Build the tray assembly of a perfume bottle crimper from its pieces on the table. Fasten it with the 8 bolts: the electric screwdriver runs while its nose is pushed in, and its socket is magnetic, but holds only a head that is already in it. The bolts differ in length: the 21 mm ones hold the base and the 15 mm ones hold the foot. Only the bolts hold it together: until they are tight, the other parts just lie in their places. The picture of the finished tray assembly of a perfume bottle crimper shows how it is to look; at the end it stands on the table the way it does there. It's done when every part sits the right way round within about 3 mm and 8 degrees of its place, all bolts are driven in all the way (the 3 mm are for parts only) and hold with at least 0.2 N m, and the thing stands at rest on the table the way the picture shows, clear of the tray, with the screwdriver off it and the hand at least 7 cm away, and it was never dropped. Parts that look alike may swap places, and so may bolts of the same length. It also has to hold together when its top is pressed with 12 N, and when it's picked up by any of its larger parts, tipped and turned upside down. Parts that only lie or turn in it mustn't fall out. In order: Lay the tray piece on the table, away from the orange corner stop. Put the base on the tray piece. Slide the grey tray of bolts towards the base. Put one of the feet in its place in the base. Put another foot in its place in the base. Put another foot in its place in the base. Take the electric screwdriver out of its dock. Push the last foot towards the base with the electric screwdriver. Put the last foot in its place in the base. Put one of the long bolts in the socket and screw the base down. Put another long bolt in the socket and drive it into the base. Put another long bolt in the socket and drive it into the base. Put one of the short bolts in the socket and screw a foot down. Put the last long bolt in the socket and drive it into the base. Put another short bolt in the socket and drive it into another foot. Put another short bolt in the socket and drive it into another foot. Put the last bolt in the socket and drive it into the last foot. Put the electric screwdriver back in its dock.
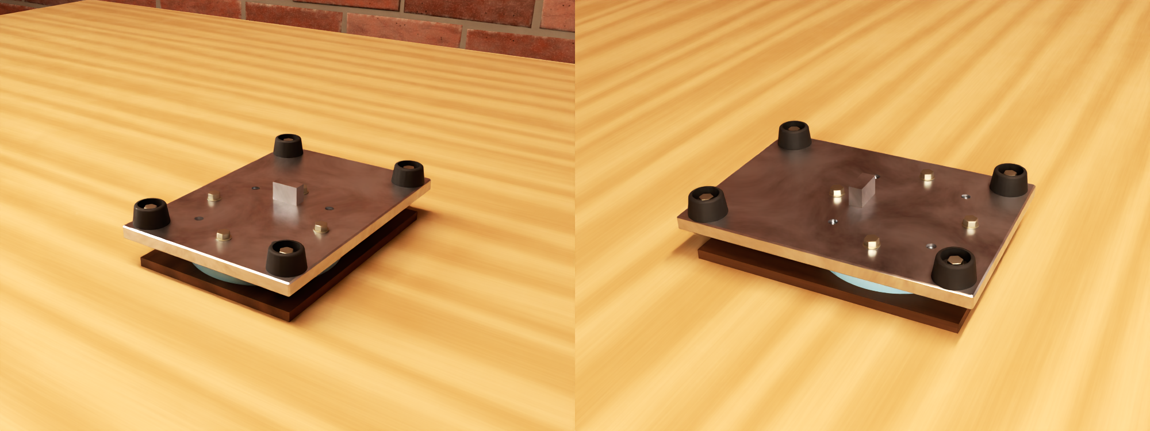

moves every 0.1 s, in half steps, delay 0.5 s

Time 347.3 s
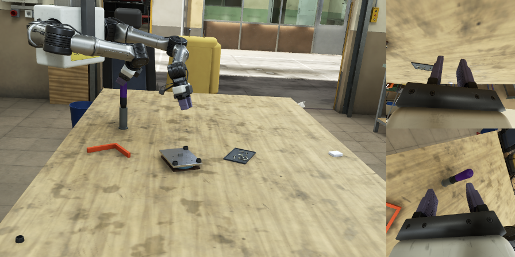C519 R429601695456572554516447584062e387554619 L502639712531594486540500591031e484577798

R497506563474464454500e553438571
R497502561476468457500
R499500547482476467500
R499502531489484477500
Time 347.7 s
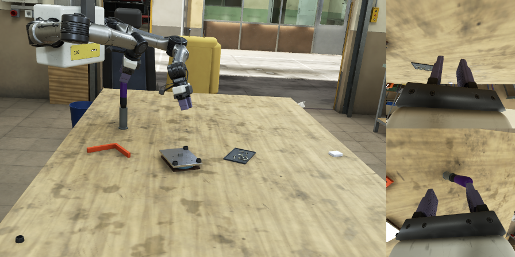C519 R428603708470592524476468592062e399544629 L502639712531594486540500591031e484577798

R499502512
hold
R500500500500500500500
R500500500
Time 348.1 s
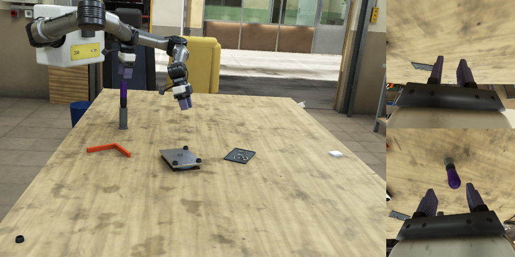C519 R427604721496600503450496586062e410533644 L502639712531594486540500591031e484577798

hold
hold
hold
hold
